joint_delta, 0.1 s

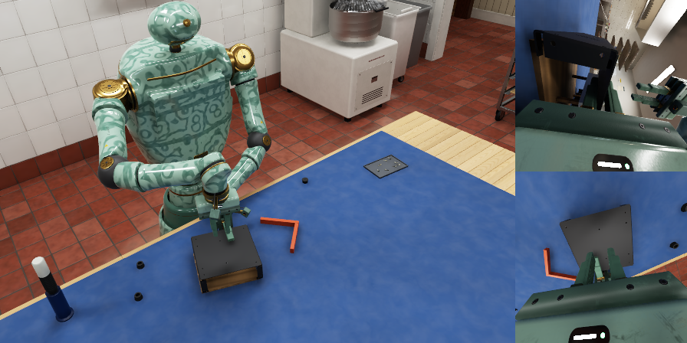R joints 81 26 -66 77 115 -126 -70, 576 -173 181, 0 0 -100, -35 -94 0, 24. L joints 37 0 -78 71 -54 -59 30, 528 -121 71, 93 -36 0, 0 0 100, 13. Torso joints 301. Base. Camera 1364 -574 1008, -67 46 -59, 59 81 -5

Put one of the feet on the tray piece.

R497505501505499501498500 L495504500510501497495500 B500500500
